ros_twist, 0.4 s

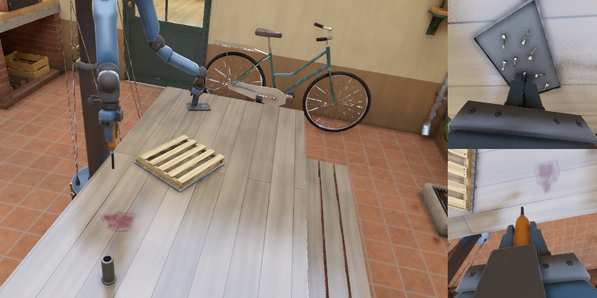R 286 -656 289, 3 -6 -100, 0 -100 7, 30. L 410 304 17, -14 3 -99, -24 -97 0, 9. Base. Camera 837 -1807 1065, -8 84 -54, 98 16 12

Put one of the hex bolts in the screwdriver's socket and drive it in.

right_twist: {linear: {x: 0.000, y: 0.000, z: 0.000}, angular: {x: 0.00, y: 0.00, z: 0.00}}
right_gripper: {position: 0.001}
left_twist: {linear: {x: 0.000, y: -0.002, z: 0.000}, angular: {x: 0.00, y: 0.00, z: 0.00}}
left_gripper: {position: 0.000}
cmd_vel: {linear: {x: 0.000, y: 0.000}, angular: {z: 0.000}}
